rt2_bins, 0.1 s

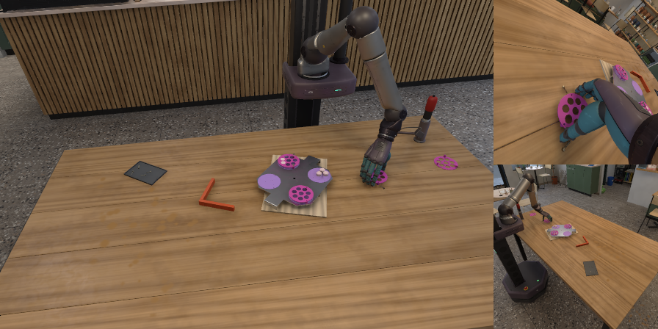R 518 150 15, 3 2 -100, 71 -71 1, 94, tips 15 -8 124, 21 101 125, 4 101 126, -13 102 122, -27 99 105. Base. Camera 1454 -401 877, -78 5 -62, 10 99 -4

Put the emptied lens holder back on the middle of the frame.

0 128 128 128 128 128 128 44 128 136 128 128 119 128 128 120 128 128 121 129 128 122 131 128 128 128
